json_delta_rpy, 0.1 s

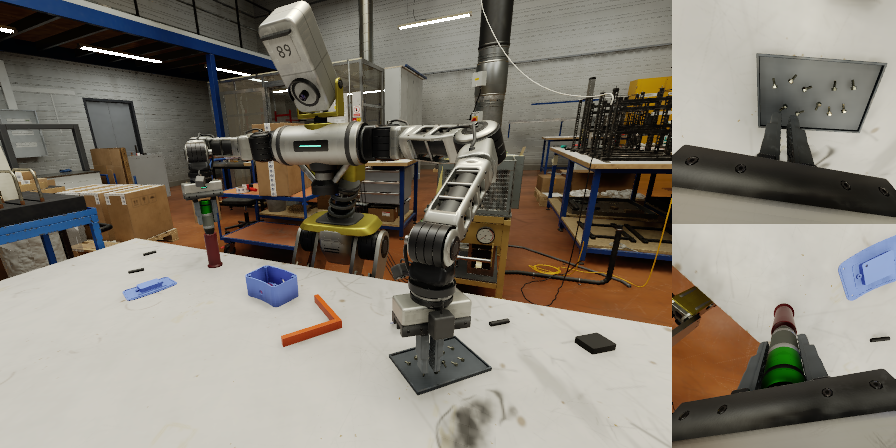R 253 -314 159, 0 0 -100, 87 -48 0, 35. L 484 422 34, 0 1 -100, -58 81 1, 9. Base. Camera 934 491 406, -86 -44 -28, -44 90 -5

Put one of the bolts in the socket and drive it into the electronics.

{"right": {"grip": 0.22}, "left": {"position": {"x": 0.3, "y": -0.7, "z": -1.0}, "rotation": {"roll": 0.0, "pitch": 0.0, "yaw": -2.4}, "grip": 0.09}}
